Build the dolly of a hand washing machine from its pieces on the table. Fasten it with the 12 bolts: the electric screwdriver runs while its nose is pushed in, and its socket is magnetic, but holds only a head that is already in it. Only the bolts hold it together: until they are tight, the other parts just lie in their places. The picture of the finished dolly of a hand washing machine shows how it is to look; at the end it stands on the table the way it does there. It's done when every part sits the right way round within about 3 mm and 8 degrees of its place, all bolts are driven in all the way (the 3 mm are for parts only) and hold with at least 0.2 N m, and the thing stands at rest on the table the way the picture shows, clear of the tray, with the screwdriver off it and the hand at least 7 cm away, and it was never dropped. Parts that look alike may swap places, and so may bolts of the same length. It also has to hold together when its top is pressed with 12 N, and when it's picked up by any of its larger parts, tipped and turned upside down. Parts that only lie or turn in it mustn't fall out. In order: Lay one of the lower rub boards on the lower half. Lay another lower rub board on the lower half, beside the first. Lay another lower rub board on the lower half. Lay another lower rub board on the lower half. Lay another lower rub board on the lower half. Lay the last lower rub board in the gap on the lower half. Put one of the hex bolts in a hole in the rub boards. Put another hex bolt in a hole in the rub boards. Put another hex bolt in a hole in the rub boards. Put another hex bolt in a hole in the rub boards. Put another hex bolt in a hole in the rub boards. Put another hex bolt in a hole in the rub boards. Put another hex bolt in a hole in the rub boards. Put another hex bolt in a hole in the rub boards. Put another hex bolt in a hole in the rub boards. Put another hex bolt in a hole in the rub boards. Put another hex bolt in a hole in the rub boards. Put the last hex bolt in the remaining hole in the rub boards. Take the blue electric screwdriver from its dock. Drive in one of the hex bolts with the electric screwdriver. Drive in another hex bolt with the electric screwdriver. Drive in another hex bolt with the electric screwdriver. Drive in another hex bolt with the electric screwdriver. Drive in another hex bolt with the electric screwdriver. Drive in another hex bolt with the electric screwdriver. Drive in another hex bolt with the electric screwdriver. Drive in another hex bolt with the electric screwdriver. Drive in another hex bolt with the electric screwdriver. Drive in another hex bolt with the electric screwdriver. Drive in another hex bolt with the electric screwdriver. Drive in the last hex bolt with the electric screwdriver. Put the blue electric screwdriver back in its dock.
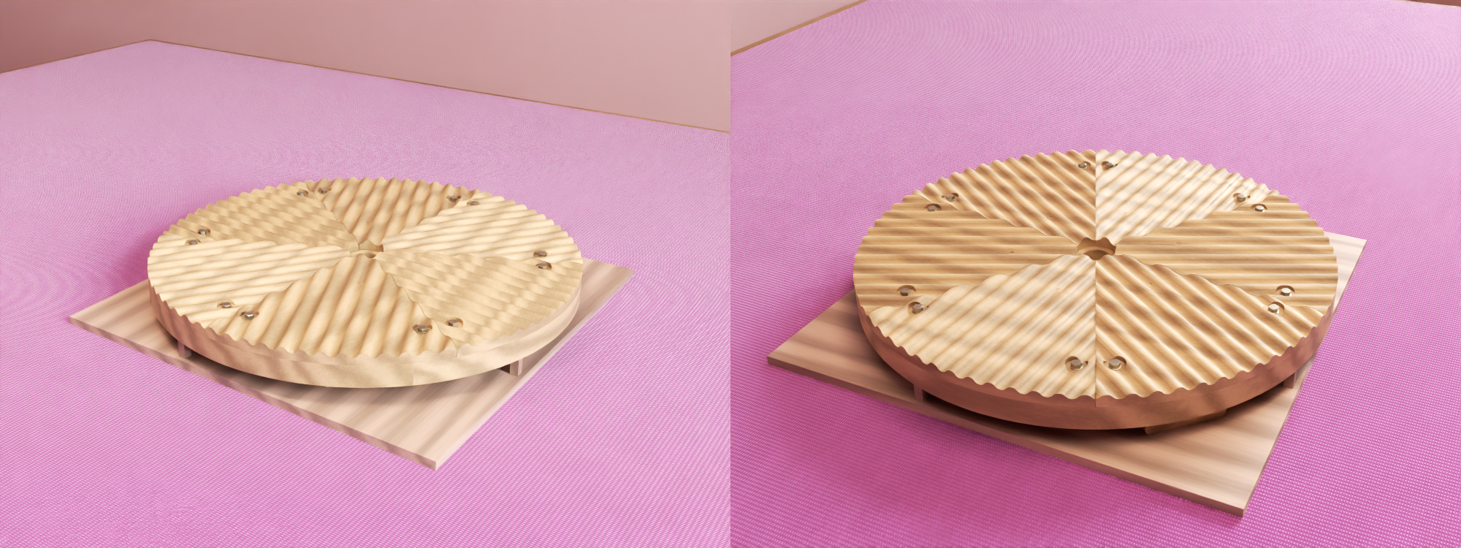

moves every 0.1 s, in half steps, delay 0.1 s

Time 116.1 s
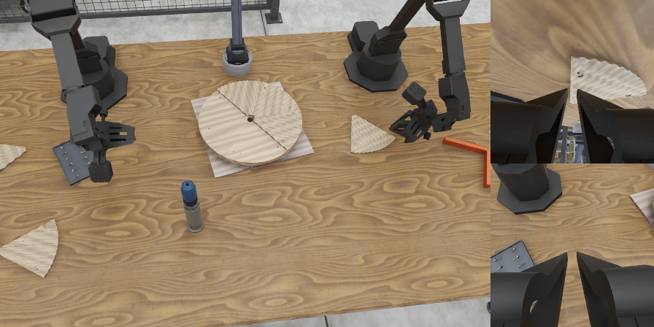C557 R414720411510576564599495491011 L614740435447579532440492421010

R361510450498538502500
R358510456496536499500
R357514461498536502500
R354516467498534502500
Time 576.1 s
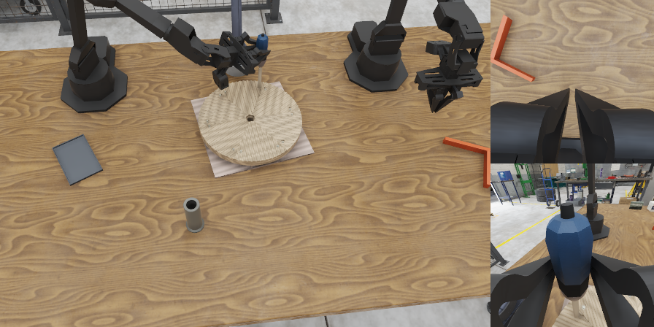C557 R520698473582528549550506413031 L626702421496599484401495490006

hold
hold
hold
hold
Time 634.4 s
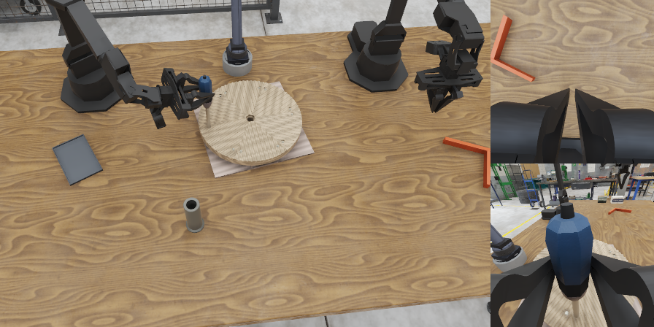C557 R483698432590527535535504407031 L626702421496599484401495490006

hold
R496520499
hold
hold
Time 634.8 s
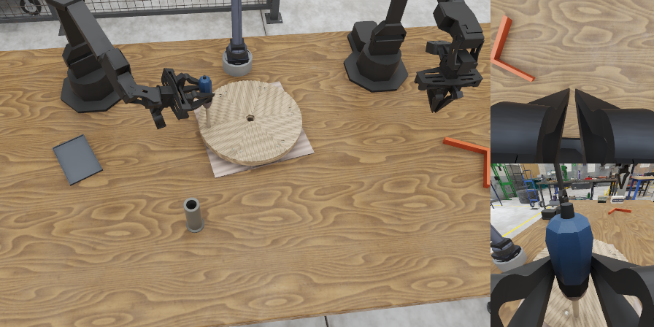C557 R483698432590527535535504407031 L626702421496599484401495490006

R496520499
hold
R497520497497500505500
hold
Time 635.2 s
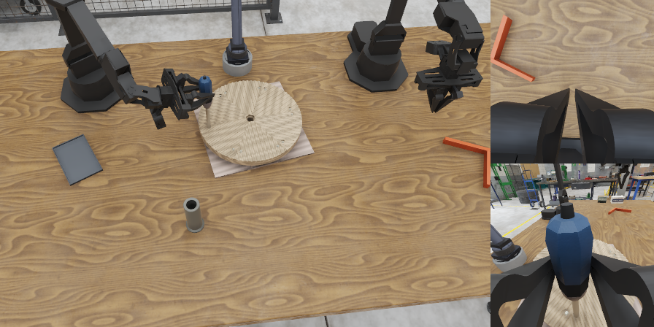C557 R483699432590527535535504407031 L626702421496599484401495490006

hold
hold
R496520499
hold
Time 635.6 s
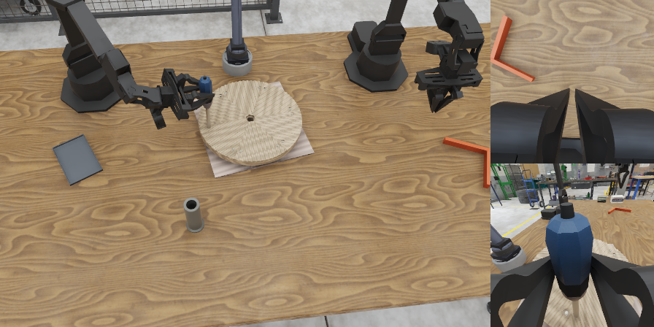C557 R483699432590527535535504406031 L626702421496599484401495490006

hold
hold
hold
R496520499
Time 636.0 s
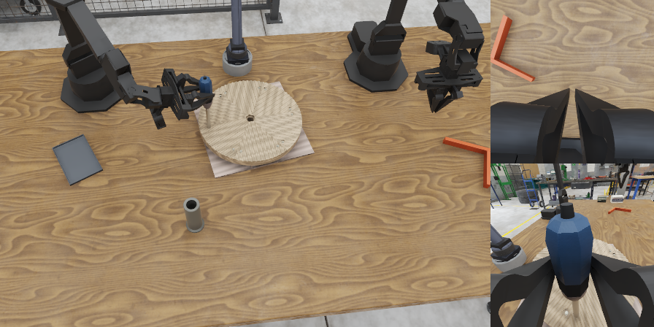C557 R483699432590527535535504406031 L626702421496599484401495490006

hold
hold
hold
hold
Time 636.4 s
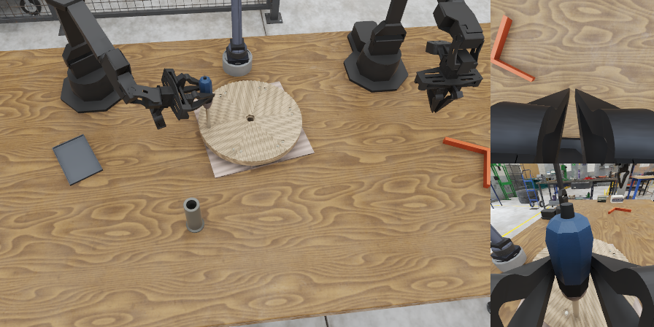C557 R483699432590527535535504406031 L626702421496599484401495490006

hold
R496516499
R498508500495498503500
R498496500494498501500
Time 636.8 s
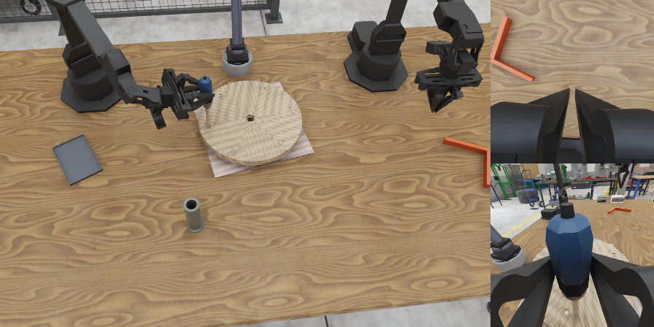C557 R483699432590527535535504406031 L626702421496599484401495490006

R498486500492498498500
R498476500493498496500
R498470500493498494500
R500466500
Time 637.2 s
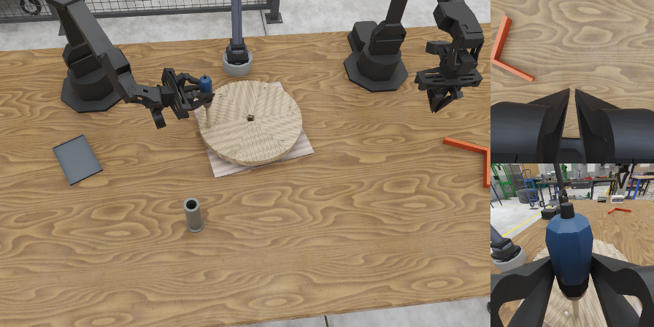C557 R483698432590527535535504407031 L626702421496599484401495490006

R500464500493500492500
R502458498
R502452498
R502446498
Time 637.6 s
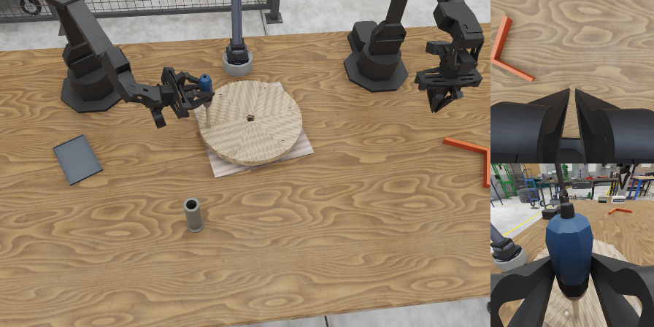C557 R483698432589528536536504407031 L626702421496599484401495490006

R500436498496500491500
R498432500
R498436500
R498444500
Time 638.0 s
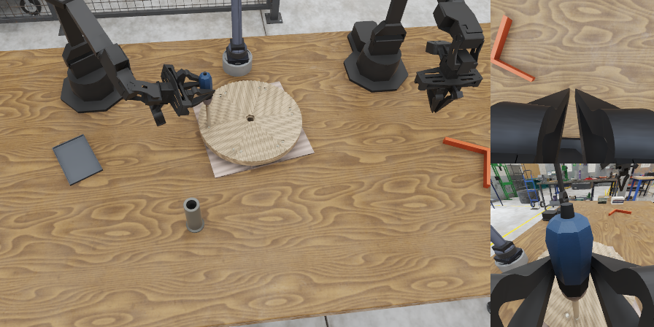C557 R483695432589527536536504407031 L626702421496599484401495490006

hold
hold
hold
hold
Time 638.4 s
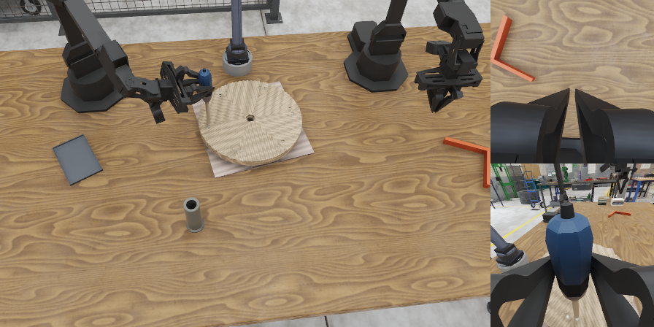C557 R483692432589527536536504407031 L626702421496599484401495490006

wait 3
R508462491495504493500
R521464480497508495500
R542460456498518498500
R564456430498528498500
R581460409500538498500
